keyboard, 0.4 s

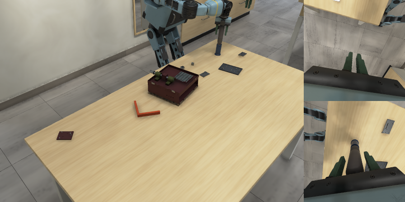R 516 830 1868, 0 100 0, 96 0 -27, 58. L 769 722 2136, -1 100 0, -70 -1 71, 13. Base. Camera 1768, 0 62 78, 100 0 0

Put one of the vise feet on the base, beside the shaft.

R> d2 r51
